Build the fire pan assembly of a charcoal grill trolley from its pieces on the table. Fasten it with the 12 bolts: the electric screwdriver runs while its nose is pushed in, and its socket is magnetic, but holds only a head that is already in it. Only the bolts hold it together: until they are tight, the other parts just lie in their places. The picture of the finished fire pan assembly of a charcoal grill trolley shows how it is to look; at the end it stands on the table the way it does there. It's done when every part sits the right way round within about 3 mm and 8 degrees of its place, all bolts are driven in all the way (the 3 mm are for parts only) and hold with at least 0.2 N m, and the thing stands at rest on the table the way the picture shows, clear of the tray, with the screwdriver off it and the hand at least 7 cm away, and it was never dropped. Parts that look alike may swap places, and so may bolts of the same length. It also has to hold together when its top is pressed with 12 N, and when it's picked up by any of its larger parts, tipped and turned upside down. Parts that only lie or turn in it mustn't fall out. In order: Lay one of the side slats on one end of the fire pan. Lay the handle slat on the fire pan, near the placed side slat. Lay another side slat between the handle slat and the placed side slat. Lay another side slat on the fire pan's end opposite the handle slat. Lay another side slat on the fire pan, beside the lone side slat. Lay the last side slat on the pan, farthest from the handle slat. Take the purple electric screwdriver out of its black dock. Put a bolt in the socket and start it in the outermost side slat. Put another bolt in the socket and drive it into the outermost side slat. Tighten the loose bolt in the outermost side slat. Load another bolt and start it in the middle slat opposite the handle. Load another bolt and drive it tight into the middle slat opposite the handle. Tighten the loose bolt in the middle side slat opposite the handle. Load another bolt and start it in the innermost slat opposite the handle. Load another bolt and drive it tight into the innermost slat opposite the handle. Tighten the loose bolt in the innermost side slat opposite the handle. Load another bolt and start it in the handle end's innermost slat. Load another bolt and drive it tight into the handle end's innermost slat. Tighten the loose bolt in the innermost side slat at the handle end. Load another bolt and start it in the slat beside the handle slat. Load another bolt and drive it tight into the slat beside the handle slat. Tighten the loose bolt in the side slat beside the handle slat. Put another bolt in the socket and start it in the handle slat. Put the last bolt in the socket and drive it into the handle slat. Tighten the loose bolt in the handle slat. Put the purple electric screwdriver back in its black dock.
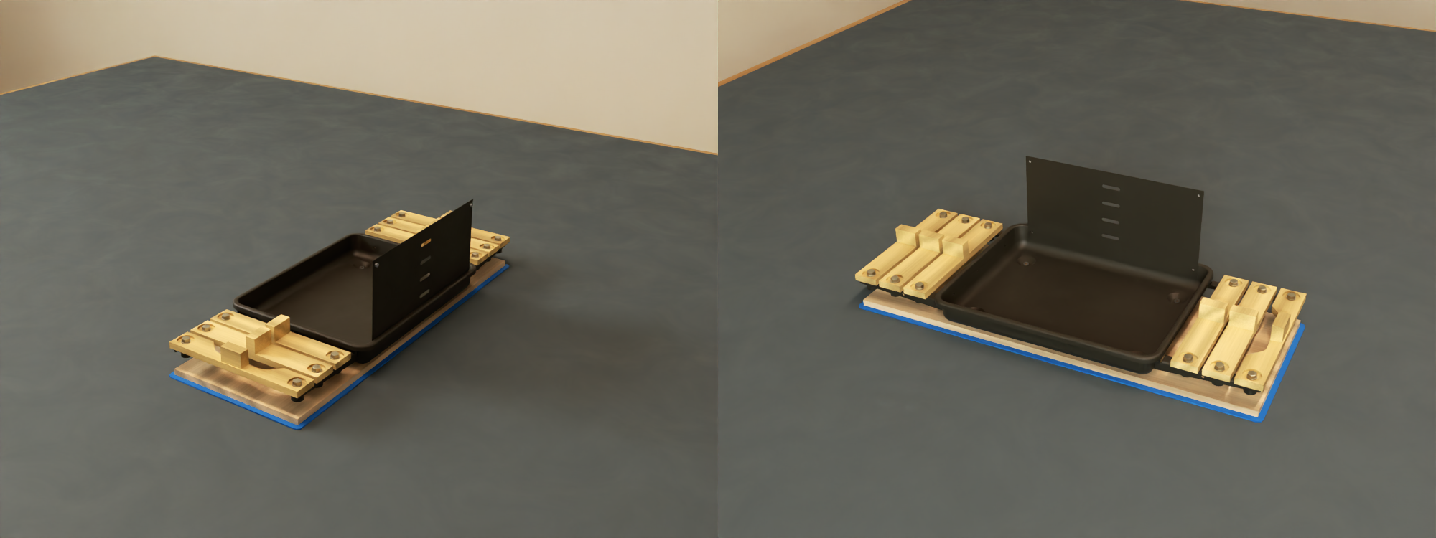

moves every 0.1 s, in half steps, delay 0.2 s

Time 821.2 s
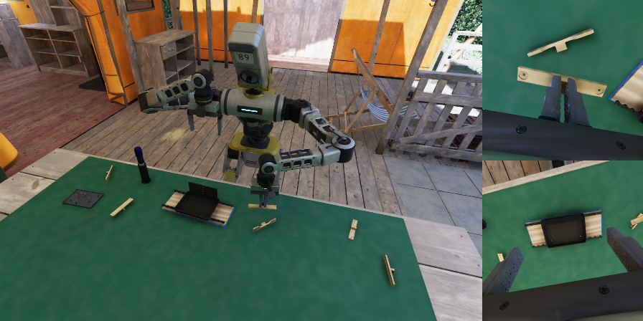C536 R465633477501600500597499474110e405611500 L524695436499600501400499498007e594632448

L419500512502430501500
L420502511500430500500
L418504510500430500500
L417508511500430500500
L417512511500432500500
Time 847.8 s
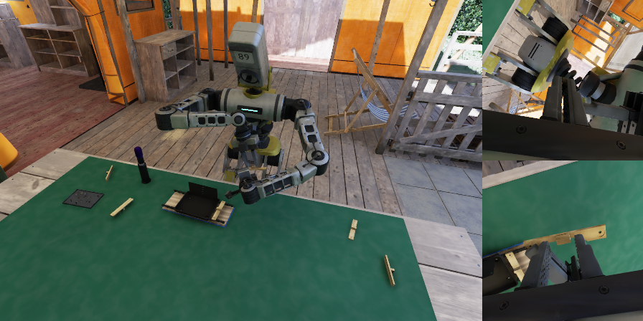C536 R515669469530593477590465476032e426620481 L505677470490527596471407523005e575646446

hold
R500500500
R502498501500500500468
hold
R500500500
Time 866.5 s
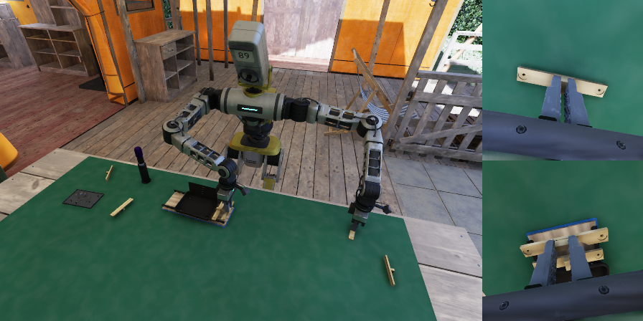C536 R489704438501600499468499405017e431634480 L622716424499600500452500412007e636626486

R497496501513502527500
R500508500510502521500
R501516503504500509500
R501512503
R500504500500500500500
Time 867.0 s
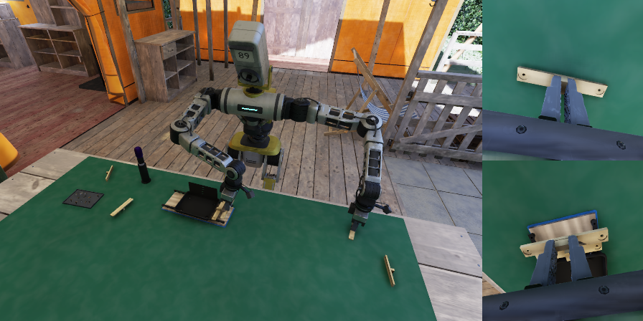C536 R489702439485599508466502406017e441632476 L622716424499600500452500412007e636626486

hold
hold
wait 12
R500506500
R501514503
R501518503
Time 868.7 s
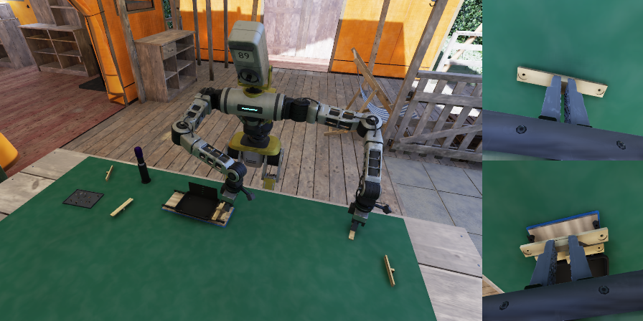C536 R489704439484598508466502406017e441633476 L622716424499600500452500412007e636626486

R501518503
R500518500
R500514500
R500510500
R500508500
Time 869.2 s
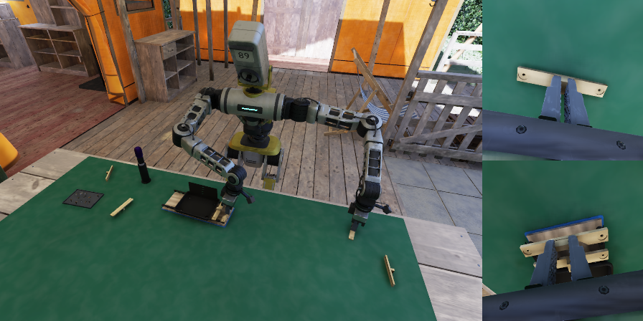C536 R489709439484598508466502406017e442635476 L622716424499600500452500412007e636626486

hold
hold
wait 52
R500504500501500498515
hold
hold
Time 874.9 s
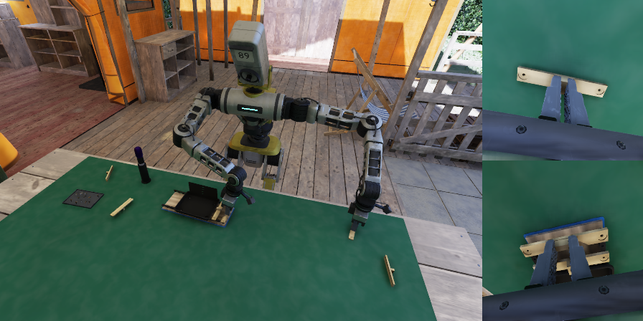C536 R489710439484598508466502406017e442636476 L622716424499600500452500412007e636626486

R500500500
hold
R500490500 L500488500
R500474500 L498472499
R495454504498500499500 L486460500499498502500
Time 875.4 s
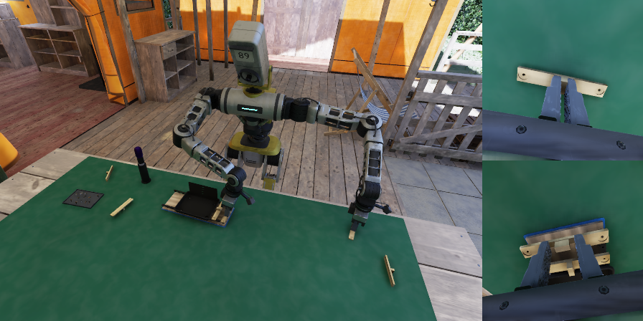C536 R489710439485598508466503406032e442636476 L622716424499600500452500412007e636626486

R486440510498500496500 L466458502500498500500
R470436526497500493500 L440462505501496498500
R452438543496500491500 L416466509501496498500
R439444556496500491500 L402470509500496500500
R434452560496500491500 L396474510500496500500
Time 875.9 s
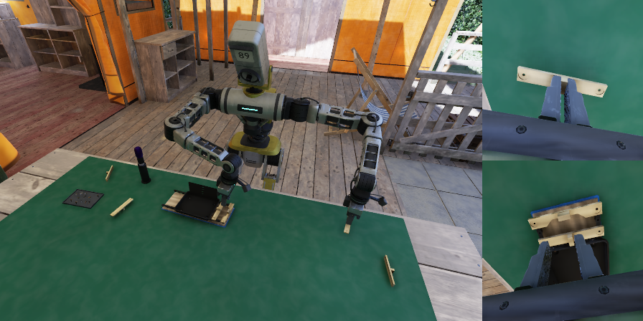C536 R486698442487599507466502406032e434629478 L615706425500600500454500411007e637625488

R434458563496500491500 L395478512500496500500e481490462
R434464567496500491500 L395482512500496500500
R433466569497500493500 L395484512500496500500e469486447
R431466568499500494500e426494588 L397488513500496500500
R431464565499500494500 L395488512500496500500e455486441
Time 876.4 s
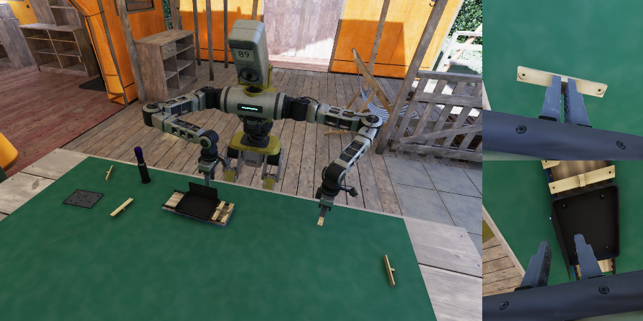C536 R467684461497600501466500406032e409622494 L584699429501600500457500410007e633624480

R432466563e445496595 L395488512500496500500
R445468550 L394488511500496500500e437478434
R463478536503500499500 L394496514502496501500
R478482517 L393492508500496500500
L395496512500496500500e419494444
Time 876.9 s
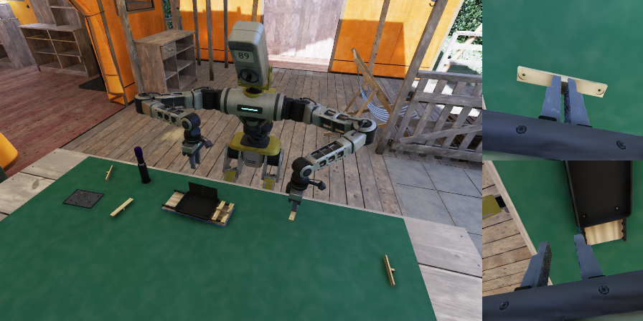C536 R451675476500600499466500406032e393620518 L558696432501600500461500408007e619621463

L395496512500496500500
L398496511500496500500
L398498511500496500500
L395500512e405498471
L394502511499496502500
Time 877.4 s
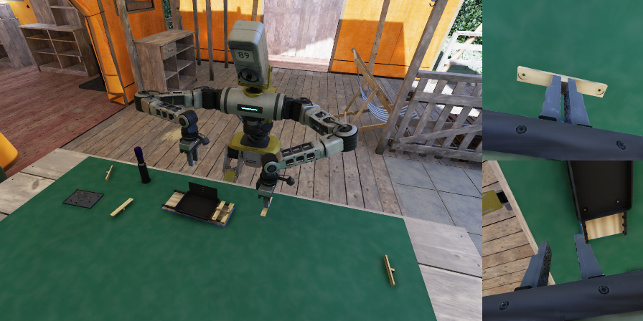C536 R448673478500600500466500406032e391619522 L527695436502600500465501406007e596619448

L392500510
L392504510500498500500
L396514507500498500500
L409522506499498502500
L426530508499498502500
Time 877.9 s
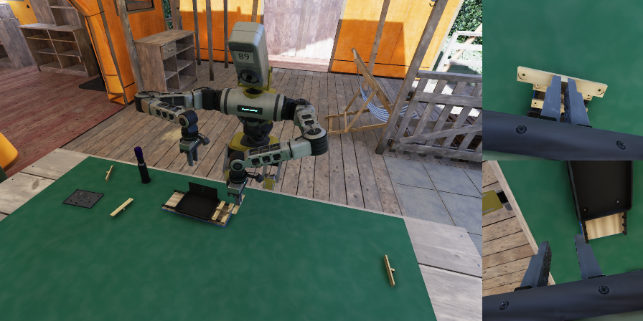C536 R448673478500600500466500406032e391620522 L497696439503600500467501406007e568621443

L454534506
L482534503
L497522501
L500508500
hold
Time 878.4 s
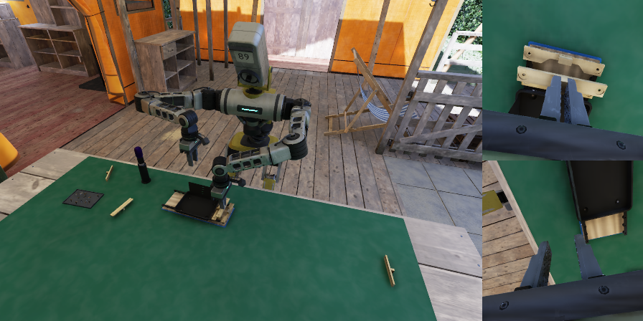C536 R448673478500600500466500406032e391620522 L484704441502600500468501405007e551627445

hold
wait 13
L500504500
L499510502501500503500
L499516502501500506500
L500520500
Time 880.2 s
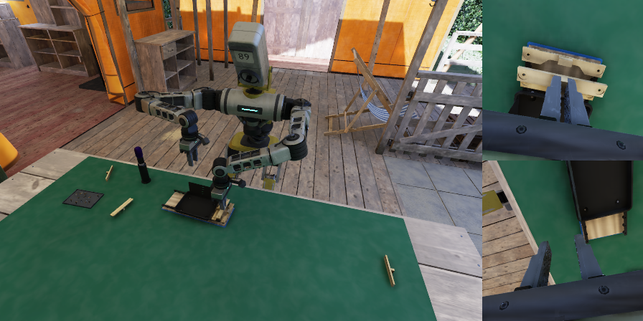C536 R448673478500600500466500406032e391620522 L484705441502600500468500405007e551628445

L501520498
L500516500
L500510500
L500508500
L500506500
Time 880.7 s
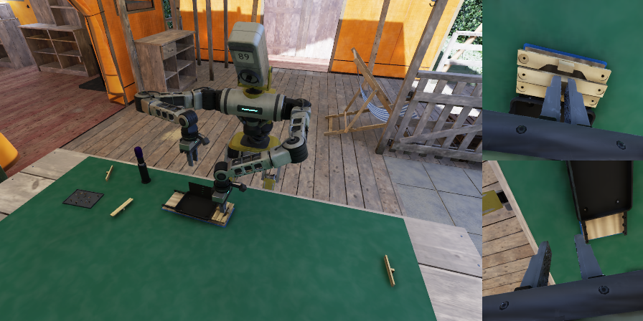C536 R448673478500600500466500406032e391620522 L484709441500600500468500405007e552631445

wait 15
L498500503
L498498503500502500500
L498500503
hold
L499502502
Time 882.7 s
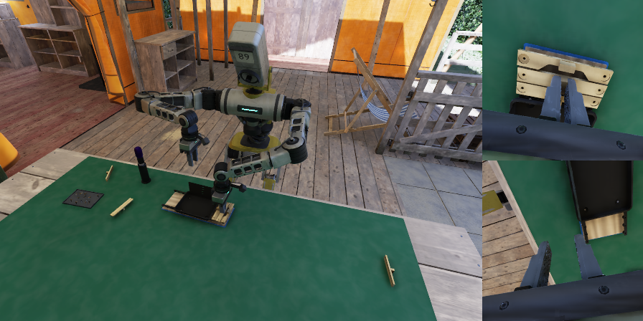C536 R448673478500600500466500406032e391620522 L483710441500600500468500405007e551631445

L502502501
hold
L500504500
hold
hold
hold
hold
hold
hold
R500500500
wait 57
L500504500500500500515
hold
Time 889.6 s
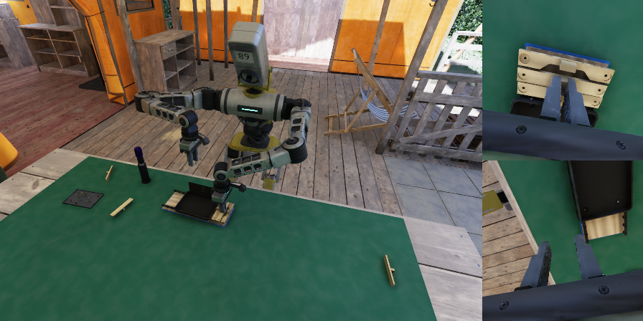C536 R449673478500600500466500406032e391620522 L483710442500600500467500405007e551631445

hold
hold
L500494500
L502478501
L506464499498504499500
L518460495497512501500
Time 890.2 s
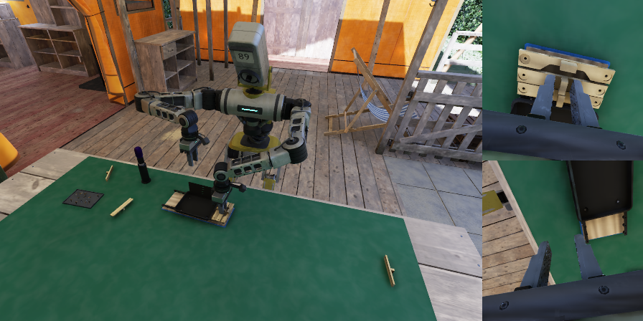C536 R449673478500600500466500406032e391620522 L483710442500600500467500405022e551631445

L536464487494520501500
L564470481492526502500
L584476475490530501490e584464494
L595482473489532498500
L600488473489532498500
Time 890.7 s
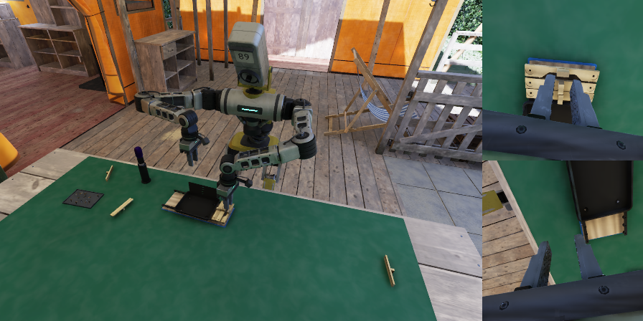C536 R448673478500600500466500406032e391620522 L492700439499600496455496411022e561624443

L601492474492530497500
L600492473492528497500
L600492473492528497500
L600494473490526496500
L601498474490526496500e588492541
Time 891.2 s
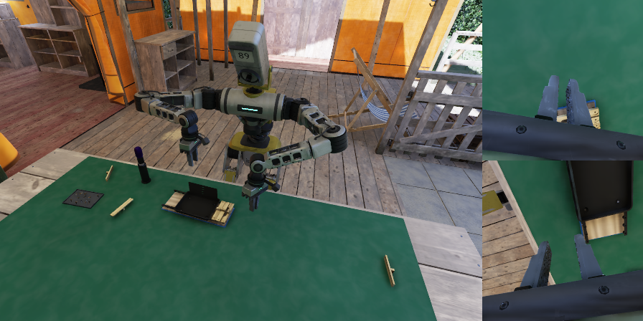C536 R449673478500600500466500406032e391620522 L516697432497599488433489427012e588618446

L601500474490526496500
L603498473490526496500
L601500471492524495500
L598502472492524495500
L598504472492524495500
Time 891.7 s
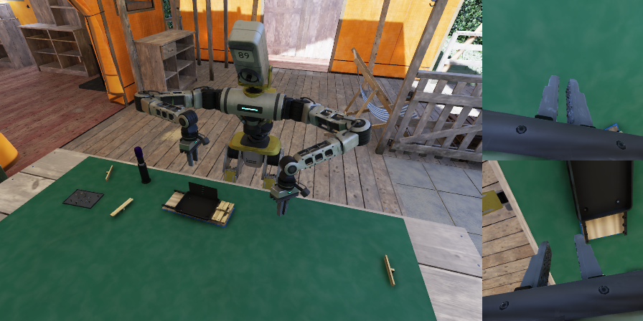C536 R448673478500600500466500406032e391619522 L546696424495598479415485450012e613618458

L598504472492524495500
L598504472492524495500
L596504471490524494500
L597504469490524494500
L599504470491524492500
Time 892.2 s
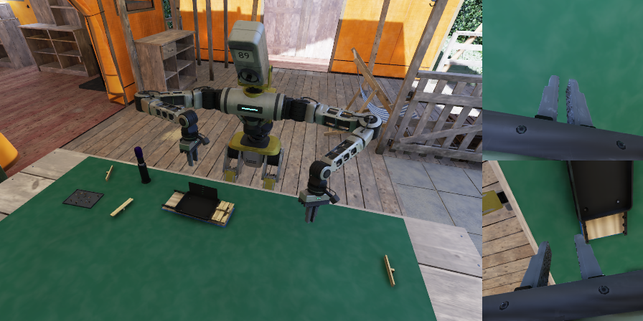C536 R449673478500600500466500406032e391619522 L573697416494596473405486471012e629621475

L600506473491522492500
L600508473493522493500
L598508472493522493500
L599510470490522494500
L597512469490522494500
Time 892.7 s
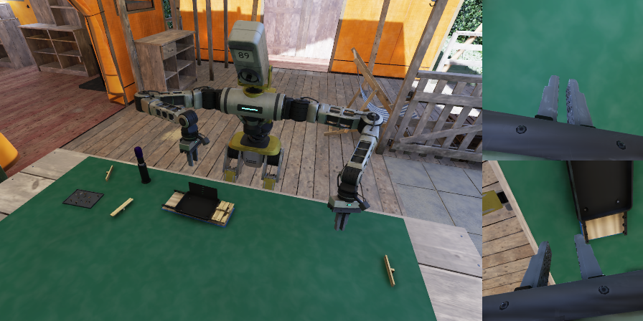C536 R449673478500600500466500406032e391619522 L598698408493594467401489492012e636624487

L599514468491522492500
L595516466491520492500
L592520463493516493500
L581526466494512494500
L559530471
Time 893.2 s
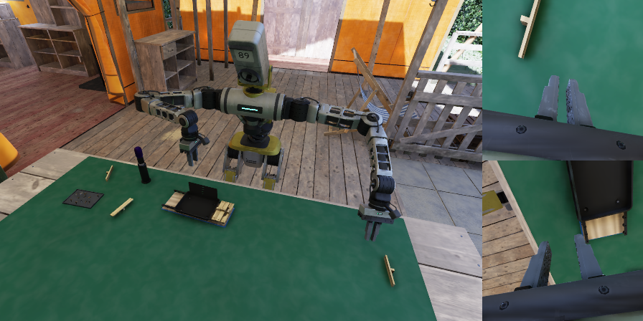C536 R449673478500600500466500406032e391619522 L625701400491592461401495512012e637625487

L536530478
L513528482
L500520488
L499510494
hold
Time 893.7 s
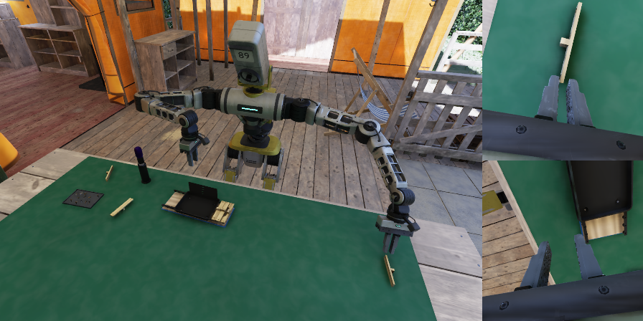C536 R449673478500600500466500406032e391619522 L641709391490591459402498519012e631629477

hold
hold
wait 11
L499504497
L497512493500502500500
L498520489498504499500
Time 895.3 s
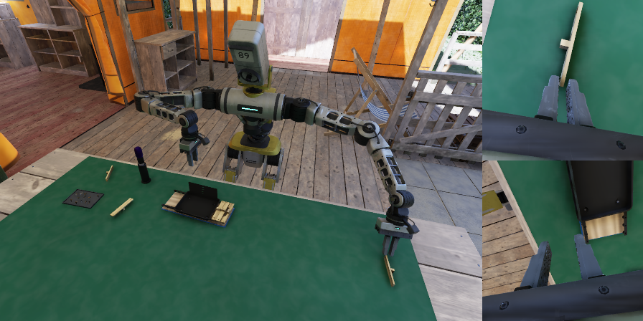C536 R449673478500600500466500406032e391619522 L641711390491590458402499519012e630630476

L498520489
L498514492e487504483
L499506494501502498500
L499502497
L499502502500500500500
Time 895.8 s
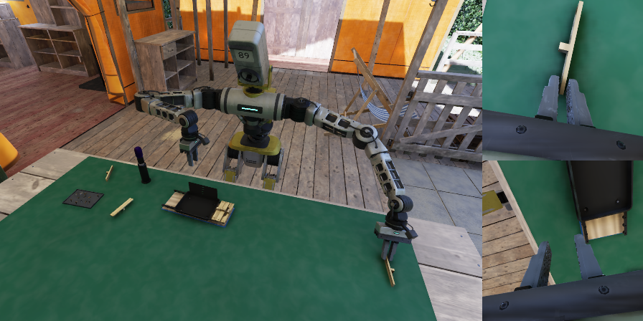C536 R449673478500600500466500406032e391619522 L640715388490590458402499521012e627632473

hold
hold
L500500500500500500488
hold
hold
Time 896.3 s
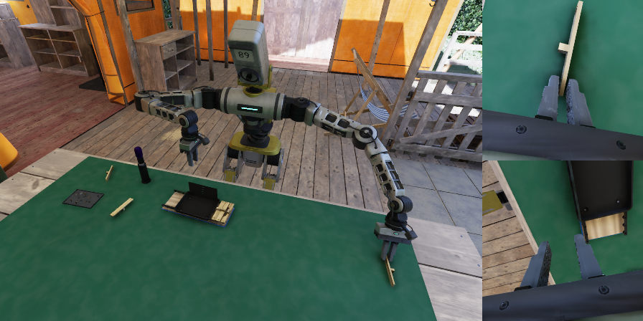C536 R449673478500600500466500406032e391619522 L640715388491590458402500522012e627632472

hold
hold
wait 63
R501500498 L501492498
R502498497499504497500 L499480497
R506496494500508496500 L494476491
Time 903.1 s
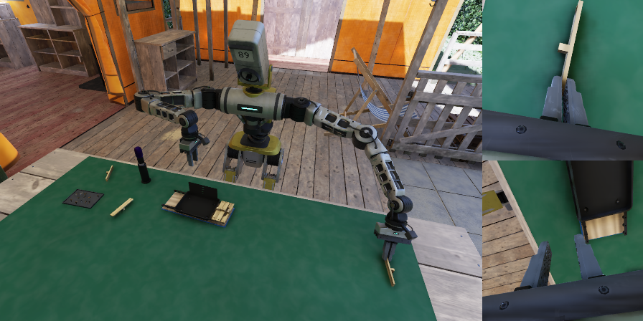C536 R448673478500600500466500406032e391619522 L640715388491590458402500522005e627632472

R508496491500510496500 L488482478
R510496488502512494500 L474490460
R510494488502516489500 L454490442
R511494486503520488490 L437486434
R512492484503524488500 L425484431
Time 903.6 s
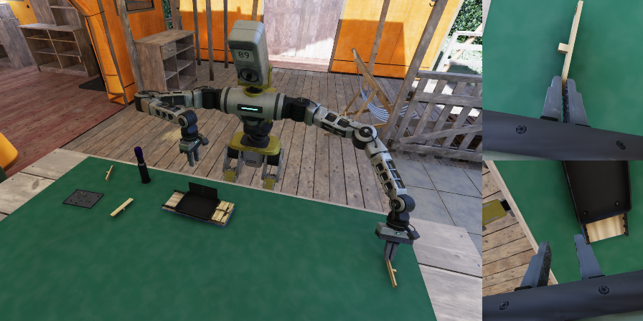C536 R450672477503600500461502408032e392619521 L638711385491590458402500522005e625631469

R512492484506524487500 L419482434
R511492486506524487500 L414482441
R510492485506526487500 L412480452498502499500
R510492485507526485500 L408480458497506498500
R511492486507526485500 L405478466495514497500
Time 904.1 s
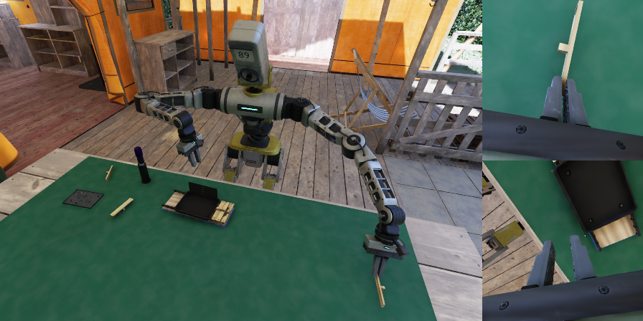C536 R453670473515599502443511418022e392620520 L619707367490590458402500522005e609633456

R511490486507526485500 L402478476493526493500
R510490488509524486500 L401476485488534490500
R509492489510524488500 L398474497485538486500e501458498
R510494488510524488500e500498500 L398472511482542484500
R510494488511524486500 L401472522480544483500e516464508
